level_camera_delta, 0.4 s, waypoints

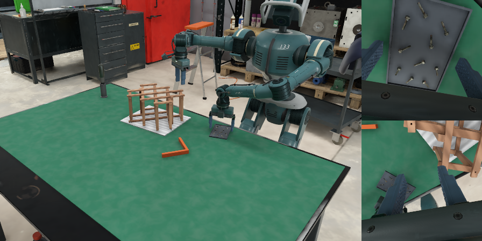R 1 548 1571, -1 100 0, -49 0 87, 46. L 225 793 1519, 0 100 1, 95 0 -32, 106. Base. Camera 821, 0 44 90, 100 -1 0

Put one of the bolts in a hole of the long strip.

R500500500 L502349533527500491500 B500500500
